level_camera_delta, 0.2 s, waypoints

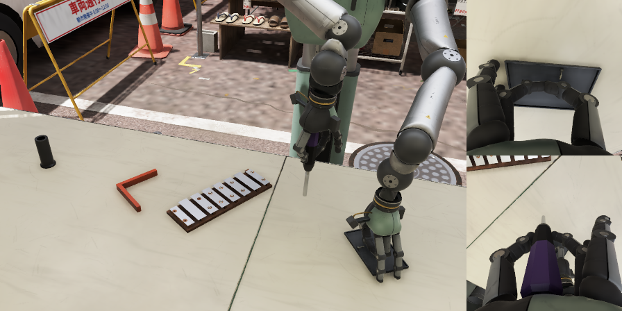R 195 593 896, -5 100 7, 78 -1 63, 21, tips 0 -22 144, 23 87 142, 0 17 145, -23 78 145. L 349 796 766, -5 100 -3, -26 2 96, 0, tips 0 7 128, 23 -78 145, 0 -4 129, -23 -78 145. Base. Camera 808, 0 56 83, 100 -1 0

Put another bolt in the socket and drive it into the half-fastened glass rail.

R500499499500500500485t500524490i500502498m500467482 L499506503503501502500t500497498i500500500m500504497r500500500 B500500500
